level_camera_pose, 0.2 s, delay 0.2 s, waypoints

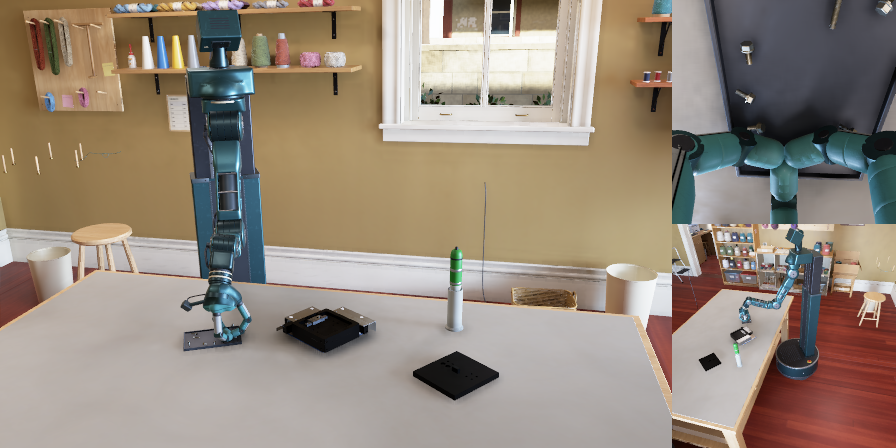R -295 786 1490, 14 99 1, 28 -5 96, 0, tips 0 -9 136, 8 5 136, -6 4 134. Base. Camera 1548, -1 30 95, 100 3 0
R426696623514599501528495596000t500500500i500500500m500500500 B500500500

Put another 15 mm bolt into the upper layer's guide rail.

R426695623514599501528495596001t500504497i495497496m502499499
